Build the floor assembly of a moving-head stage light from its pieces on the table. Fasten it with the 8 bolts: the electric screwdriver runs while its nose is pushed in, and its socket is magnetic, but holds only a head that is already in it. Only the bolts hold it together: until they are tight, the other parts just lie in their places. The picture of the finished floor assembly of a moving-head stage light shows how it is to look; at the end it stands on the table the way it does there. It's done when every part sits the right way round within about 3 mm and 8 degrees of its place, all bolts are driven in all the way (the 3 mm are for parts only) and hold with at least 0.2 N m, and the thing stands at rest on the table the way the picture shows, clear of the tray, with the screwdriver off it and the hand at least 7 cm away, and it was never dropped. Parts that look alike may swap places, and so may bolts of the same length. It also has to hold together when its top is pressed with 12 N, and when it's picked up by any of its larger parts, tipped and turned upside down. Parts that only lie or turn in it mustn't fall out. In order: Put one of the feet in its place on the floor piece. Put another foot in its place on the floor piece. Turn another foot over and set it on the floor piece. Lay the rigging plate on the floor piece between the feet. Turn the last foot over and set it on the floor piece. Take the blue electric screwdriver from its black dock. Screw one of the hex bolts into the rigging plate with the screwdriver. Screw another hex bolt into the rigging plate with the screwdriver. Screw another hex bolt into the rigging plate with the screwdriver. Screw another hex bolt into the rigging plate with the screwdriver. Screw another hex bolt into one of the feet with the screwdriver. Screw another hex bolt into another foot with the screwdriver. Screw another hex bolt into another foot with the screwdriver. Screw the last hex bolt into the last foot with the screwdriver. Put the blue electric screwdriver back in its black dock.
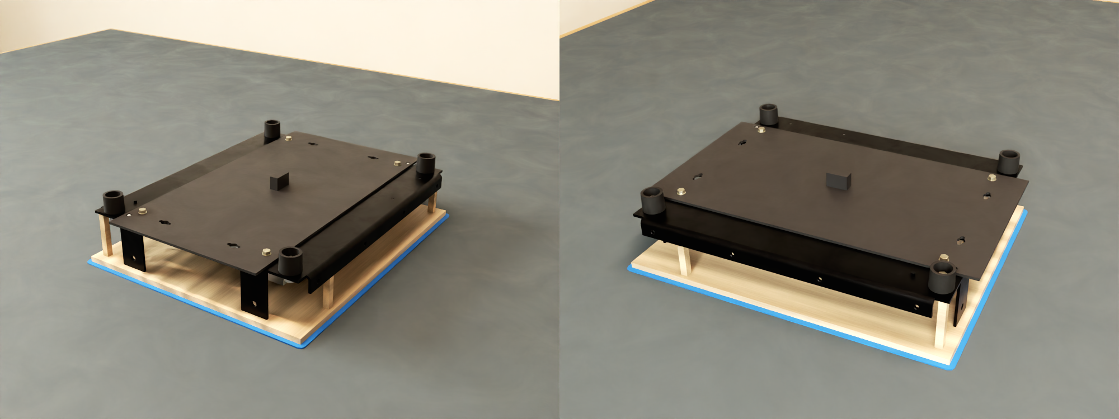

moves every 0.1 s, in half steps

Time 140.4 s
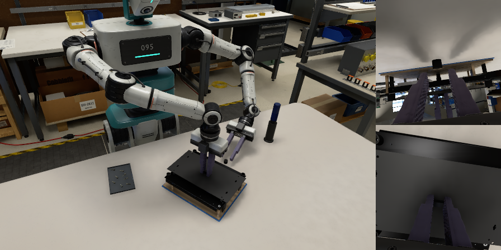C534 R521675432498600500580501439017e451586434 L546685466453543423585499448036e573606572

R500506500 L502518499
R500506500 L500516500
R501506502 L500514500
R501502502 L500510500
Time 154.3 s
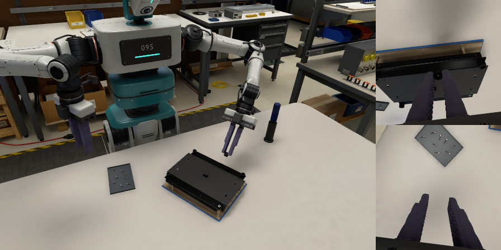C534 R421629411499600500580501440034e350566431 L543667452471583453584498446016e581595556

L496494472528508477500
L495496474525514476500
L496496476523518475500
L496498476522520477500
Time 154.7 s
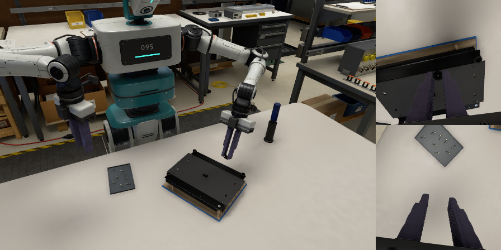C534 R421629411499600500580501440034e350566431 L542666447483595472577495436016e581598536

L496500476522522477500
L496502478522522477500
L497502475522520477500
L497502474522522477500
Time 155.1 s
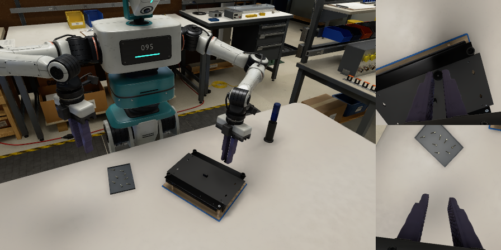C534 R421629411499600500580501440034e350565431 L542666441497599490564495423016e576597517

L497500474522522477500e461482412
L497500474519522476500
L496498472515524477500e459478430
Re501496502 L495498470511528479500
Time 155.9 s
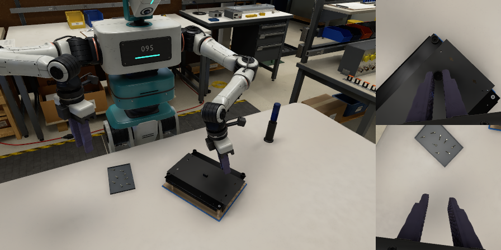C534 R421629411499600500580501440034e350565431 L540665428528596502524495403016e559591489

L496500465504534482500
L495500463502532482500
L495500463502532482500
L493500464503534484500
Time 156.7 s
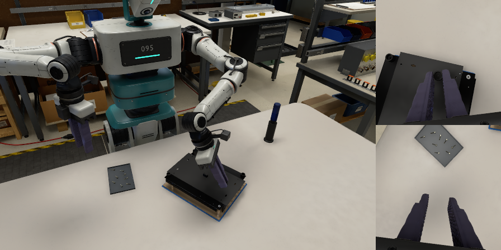C534 R421629411499600500580501440034e350565431 L538666411542589485470498405016e548589480

L486508456498538501500
L485508459498538501500
L485506459500538500500
L486508462500534500500
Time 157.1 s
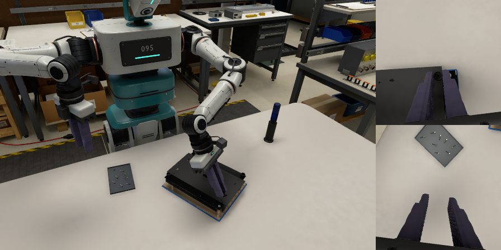C534 R421629411499600500580501440034e350565431 L535668401536589473444498417016e546589479

L489512470500526500500
L493514481498518501500
L495516491
L499516498500502500500
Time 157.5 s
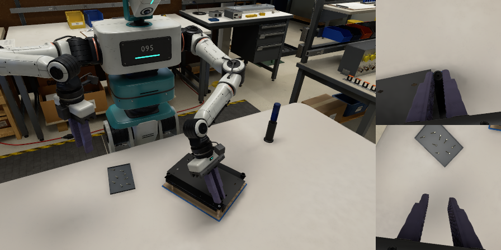C534 R421629411499600500580501440034e350565431 L534671398533589469435497424016e545591479

L500512500
L500508500
hold
L500502500
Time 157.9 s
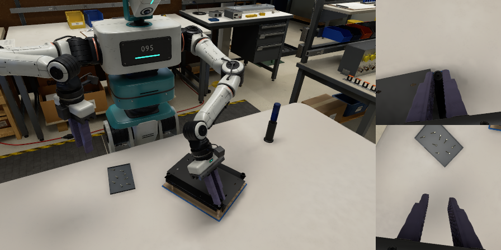C534 R421629411499600500580501440034e350565431 L534673398533589469435498424016e545592479

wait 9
L500502500
L498508501
L498512501
L498512501
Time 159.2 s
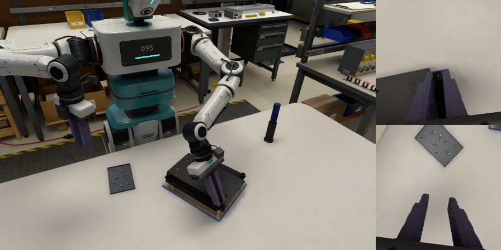C534 R421629411499600500580501440034e350565431 L534674398533589469435498424016e544593478

L498510501
hold
L500504500
hold
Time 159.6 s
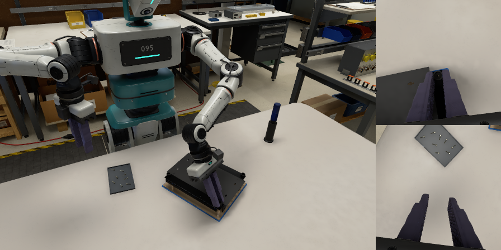C534 R421629411499600500580501440034e350565431 L533676398533589469436498424016e544593478

L500504500
hold
L500502500
L499502498500500500515
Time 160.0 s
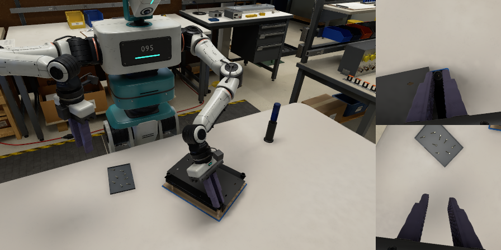C534 R421629411499600500580501440034e350565431 L534676398533589469436498424016e544594478

hold
hold
L500502500
hold
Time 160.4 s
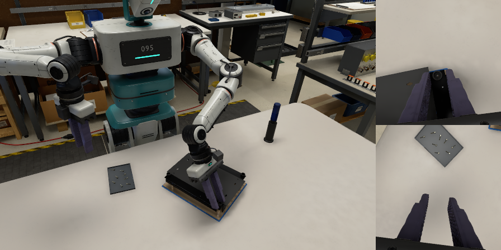C534 R421629411499600500580501440034e350565431 L533676397533589469435498424030e543594478

hold
hold
L502490499
L502472499
L505454515501500502500
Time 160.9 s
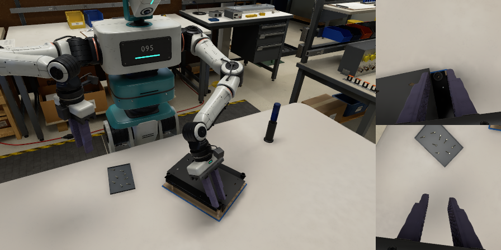C534 R421629411499600500580501440034e350565431 L534672398533589469435498424031e544592478

L513450542504500505500
L519452563507500508500
L522456577509500512500
L525458585510500511500
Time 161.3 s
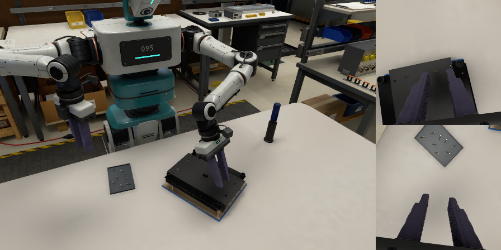C534 R421629411499600500580501440034e350565431 L538662412527593473435497424031e557585487

L527458586510500511500
L526454584510498511500
L527456586512498510500
L527456586512500510500
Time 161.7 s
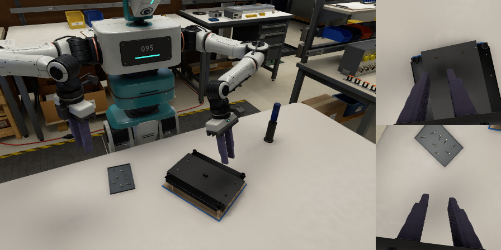C534 R421629411499600500580501440034e350565431 L544652431519596480436497423031e570579501

L527456586510500511500
L527458586510500511500
L527460586510500511500
L527460586510500511500
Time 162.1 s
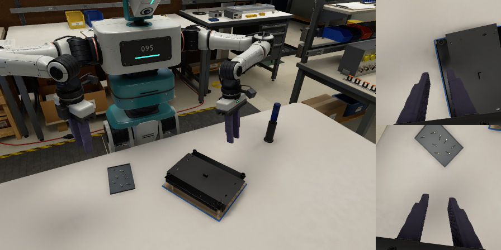C534 R421629411499600500580501440034e350565431 L550643450511598486436497423031e579576518

L530456587510500511500
L528454588512500510500
L526452584512500510500
L523458575510500511500
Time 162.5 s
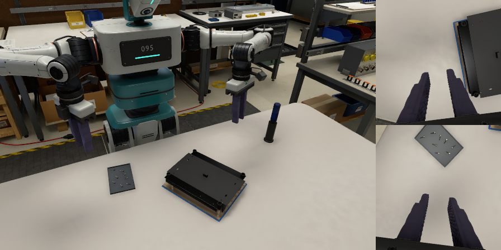C534 R421629411499600500580501440034e350565431 L556633468504600493436497423031e583573536

L519466563510498509500
L513476546
L508486529505500502500
L504492516503500503500
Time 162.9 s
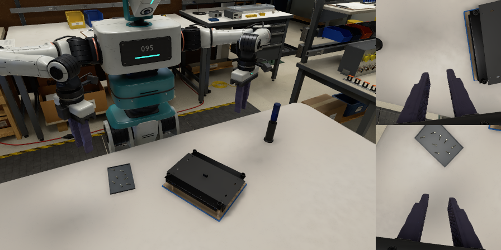C534 R421629411499600500580501440034e350565431 L558628477500600497436497423031e584573545

L501496508
L501498504
L501500504
L501500502
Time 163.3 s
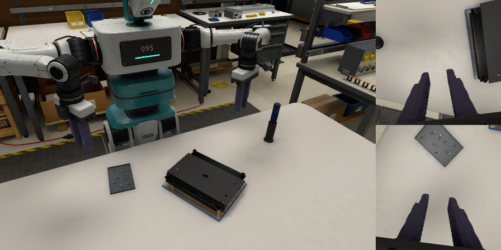C534 R421629411499600500580501440034e350565431 L558628478499600497437497423031e584573547

hold
hold
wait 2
B496500500
B485500500
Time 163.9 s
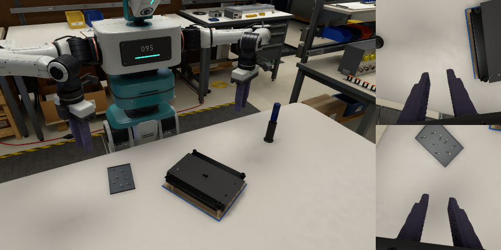C534 R420629412499600500580501440034e350565432 L558628479499600497437497423031e583573547

B471500500
B458500500
B448500500
L499500503500500500500 B442500500
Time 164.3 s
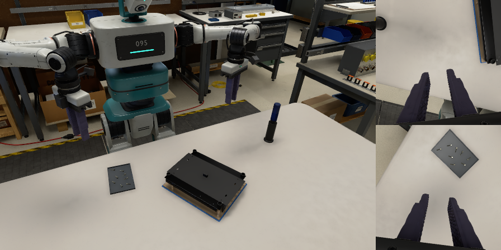C534 R411629430499600500580501440034e342565447 L549628497499600497437497423031e576573562

B441500500
B443500500
B449500500
B459500500
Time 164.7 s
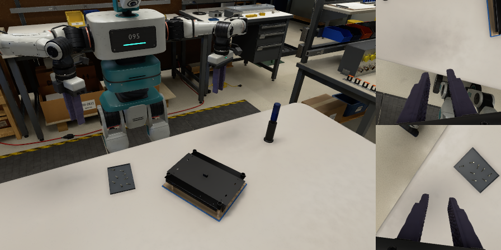C534 R400629452499600499580501440034e331565469 L538628519499600497437497423031e564573585

L501500497 B472500500
B486500500
R501502496 L500502494 B497500497
R495502498502502499500 L498502490500502500500 B502500491
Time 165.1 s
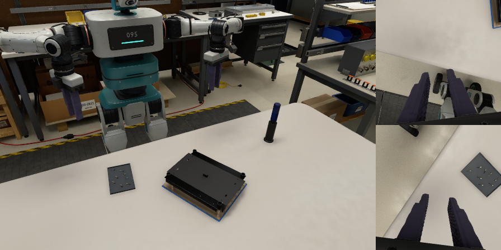C534 R397629456499600500579501439034e327565477 L535628522499600497436497423031e561573591

R484502502502504499500 L494500483500504500500 B502500482
R475500507500506500500 L488498479500506500500 B500500472
R469500509500508500500 L484500474500508500500e498488467 B499500463
R467500510500508500500e476510522 L482500473500508500500 B499500456
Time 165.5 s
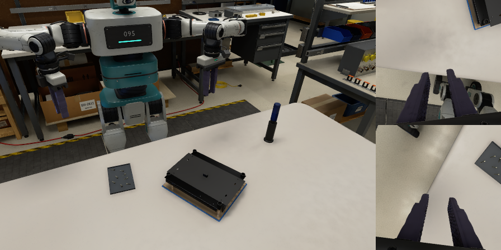C534 R381629461499600500570501428034e316566488 L527628507499600497426497433031e562572575

R470502511500506500500 L482500473500508500500 B499500448
R473502512500506500500 L483502476500506500500 B499500441
R476496511500508500500 L482498479500506500500 B500500436
R479500512501506502500 L483500483500506500500 B500500431
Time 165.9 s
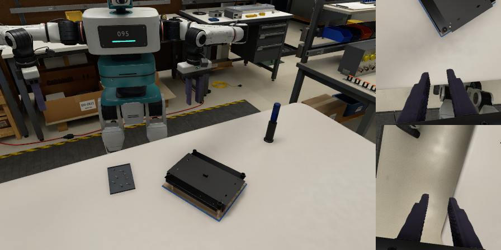C534 R355629475499600500551500414034e299570515 L508628485498600499412497453031e557571544

R481500513501504502500 L484500485500506500500 B500500426
R483500512500504500500 L485500488 B500500423
R489500510500504500500 L488498491497504499500 B500500421
R494500507 L492500495 B500500420
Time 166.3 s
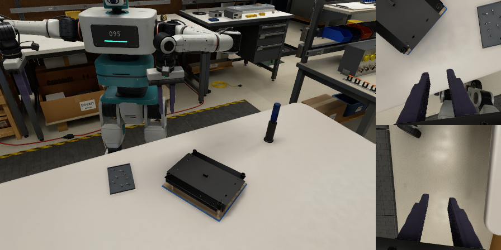C534 R331629497499600500526501403034e287571550 L481628465498600499402498478031e544571510

R496500506 L495500498500502500500 B500500420
R499500503 B500500421
L503500501 B500500424
R502500495 L507500502498498501500 B500500427
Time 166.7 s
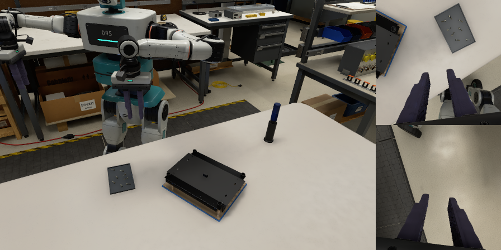C534 R315629522499600501502501400034e285572584 L453628455498600500400498502031e524571483

R505500492 L510500503 B500500431
R507500489500498500500 L511500502500496500500 B500500436
R507500485500494500500 L516500503 B500500443
R507500478500494500500 L522500503500496500500 B500500450
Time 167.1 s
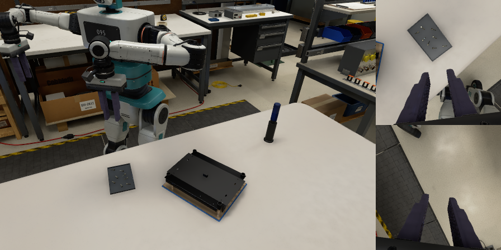C534 R308629540499600501486501401034e290571609 L434628452498600500402498519031e507571466

R508498476500494500500 L526500501500494500500 B500500457
R508498476500494500500 L526500501500492500500 B500500465
R507500474500494500500 L528500500500492500500 B500500473
R508500469500494500500 L530500502500494500500 B500500482
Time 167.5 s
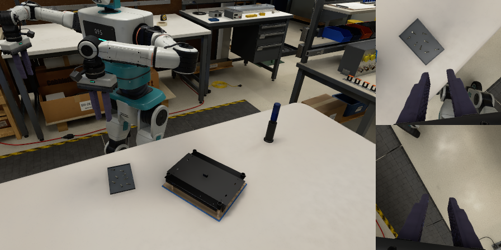C534 R307629546500600501480501402034e293568618 L427628451498600500403498523031e500572460

R509500467500492500500 L532500501501494502500 B500500492
R509500467500492500500 L534500500501492502500
R509500473500494500500 L530500500500492500500
R505500483500496500500e500488483 L517500500
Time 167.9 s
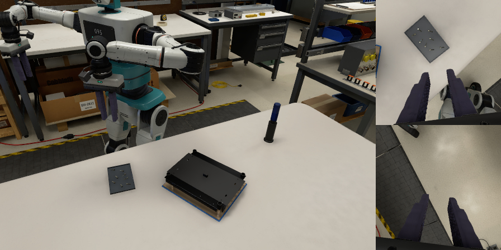C534 R309629540500600501485501401034e292566612 L433628451497600499402497519031e505573462

R502500493 L507500502e506494504
hold
R500500500
hold
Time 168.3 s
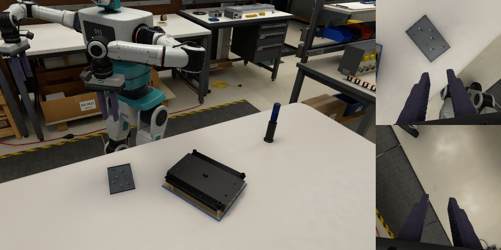C534 R309629540500600501485501401034e292564611 L434628452497600500402497519031e506572463

R499500498
hold
R500500500
R500500500 L502500499 B501500503
R502500495500498500500 L506500500500498500500 B504500509
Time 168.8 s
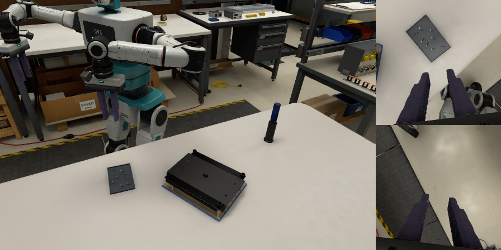C534 R309629539500600501486501401034e292565611 L435628452497600499402497518031e506572463

R505500483500496500500 L515500501500496500500 B508500518
R507500474500494500500 L526502501500494500500 B511500528
R512500468500492500500 L531502504500492500500 B515501537
R514500469500492500500 L534500505500492500500 B518501545
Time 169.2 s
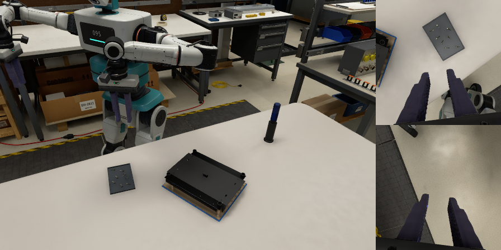C534 R312629518500600501500501400034e287563591 L449628450497600499400497504031e517573469

R512500470500492500500 L532500505500494500500 B521501552
R512500474500494500500 L526500507502494499500 B524501559
R513500478500494500500 L524500508502494499500 B527501565
R514502480500494500500 L522502509500494500500 B529502570
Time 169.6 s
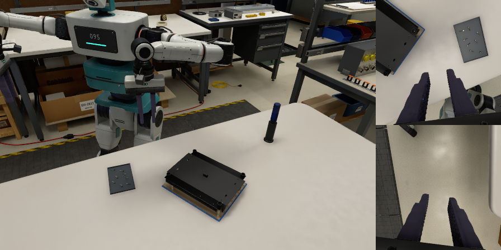C534 R322629483499600501524501403034e282562550 L472628450498600498402497480031e533574483

R513500483500494500500 L521502510500494500500 B530502574
R512500487 L516500509 B531502577
R511500490498498501500 L512500509500496500500 B532502579
R508500493498498501500 L508500505 B532503580
